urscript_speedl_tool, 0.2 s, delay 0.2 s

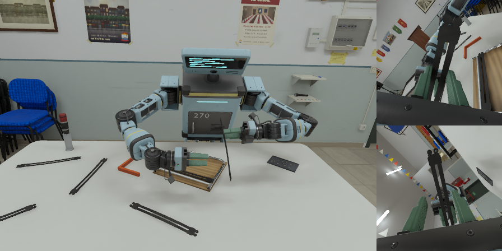R 77 464 760, 100 1 1, -2 87 49, 44. L 177 401 878, -100 9 -1, 7 87 49, 27. Base. Camera 654, 1 38 92, 100 -2 0

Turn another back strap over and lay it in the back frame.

speedl(in_tool([0.001, 0.002, 0.041, 0.00, 0.00, 0.00]), a=5) # right
rq_move(153) # right
speedl(in_tool([0.007, -0.005, 0.012, 0.03, 0.04, -0.03]), a=5) # left
rq_move(215) # left
set_base([0.000, 0.000, 0.00])
